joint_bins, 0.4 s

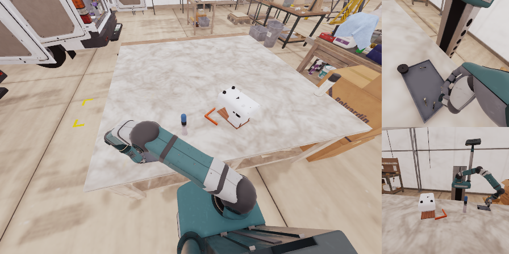R joints -54 63 69 74 -143, 390 403 33, 34 -15 -93, -88 -40 -26, 0, tips 18 41 105, 19 54 107, 7 45 63. Torso joints 617. Base. Camera 13 161 800, 59 -10 -80, -17 -99 0

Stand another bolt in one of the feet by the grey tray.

127 110 156 91 180 0 128 128 128 128 128 128 128 128 128 128 128 128 128
